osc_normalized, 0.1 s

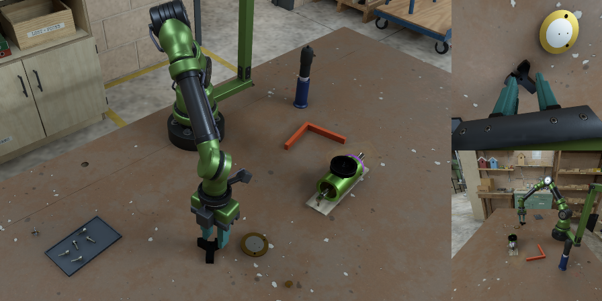R 371 -229 50, 0 0 -100, 97 25 0, 32. Camera 884 -635 871, -58 49 -65, 65 76 0

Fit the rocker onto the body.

[0.011, -0.031, 0.018, 0.000, 0.001, 0.180, 0.31]
